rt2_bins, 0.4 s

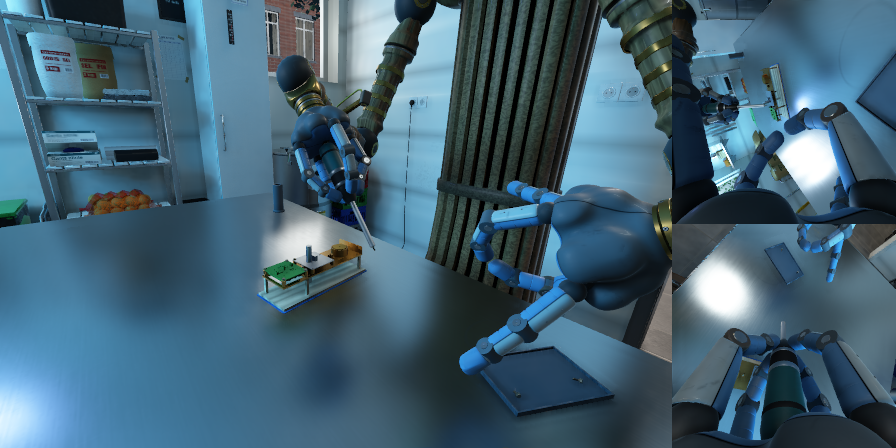R 581 65 220, 0 65 -76, 98 -15 -13, 24, tips 0 -21 178, 20 1 178, -2 22 178, -23 -2 178. L 544 330 163, -1 -87 -50, -61 40 -69, 8, tips 0 14 163, 146 0 158, 0 -14 163, -146 0 158. Base. Camera 945 519 345, -57 -76 -32, -80 60 1

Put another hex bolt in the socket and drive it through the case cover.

0 129 116 131 79 118 160 243 128 128 128 128 128 128 128 128 128 128 128 128 121 139 119 159 89 95 245 128 128 128 128 128 128 128 128 128 128 128 128 128 128 128
